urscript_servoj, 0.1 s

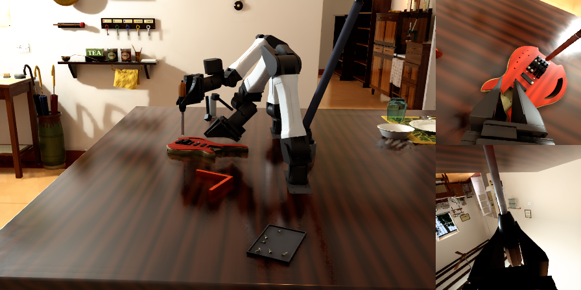R joints 28 2 129 -34 73 -3, 464 -31 941, 70 71 -12, -71 70 -1, 27. L joints 64 20 112 39 137 -106, 360 31 841, 71 21 -68, 26 -97 -3, 24. Camera 263 1599 1262, 4 -96 -28, -100 -4 1
servoj([0.4872, 0.0335, 2.2487, -0.5855, 1.2677, -0.0513]) # right
rq_move(162) # right
servoj([1.1199, 0.3438, 1.9495, 0.6735, 2.3831, -1.8520]) # left
rq_move(173) # left

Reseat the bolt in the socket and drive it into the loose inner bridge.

servoj([0.4872, 0.0215, 2.2343, -0.5577, 1.2667, -0.0513]) # right
rq_move(196) # right
rq_move(172) # left
